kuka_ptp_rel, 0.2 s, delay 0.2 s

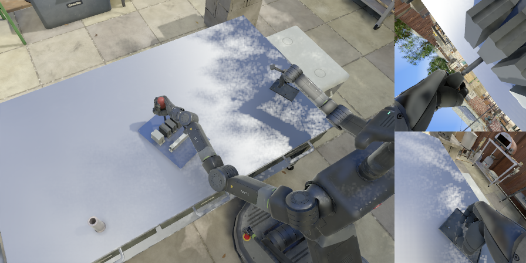R joints 52 20 -29 68 5 -89 70, 640 -304 42, 3 10 -99, 59 -81 -6, 2, tips 17 34 106, 18 60 107, 6 43 74, -10 40 66, -21 39 59. L joints 56 20 -24 49 -22 -33 -39, 771 427 144, 49 85 -17, -84 52 19, 0, tips 35 -63 103, 20 -36 70, 6 -35 70, -9 -30 65, -22 -29 64. Torso joints 256. Base. Camera 28 654 1244, 41 -28 -87, -50 -86 4

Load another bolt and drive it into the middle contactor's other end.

; hold
